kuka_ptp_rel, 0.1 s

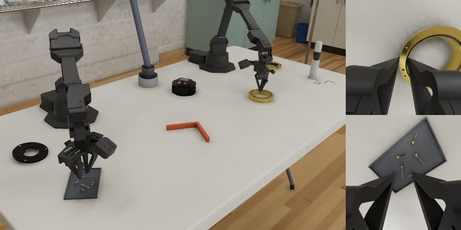R joints -26 31 78 0 72 -43, 494 -685 51, -2 1 -100, -29 96 2, 30. L joints 21 20 102 0 58 63, 446 319 27, 0 0 -100, 66 -75 0, 14. Camera 1310 -1138 703, -63 63 -45, 70 71 2

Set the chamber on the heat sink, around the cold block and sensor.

R: GRIP(30.9)
L: PTP_REL {A1 0.50, A2 -0.30, A3 -0.56, A4 0.00, A5 0.88, A6 -1.44}
L: GRIP(10.0)
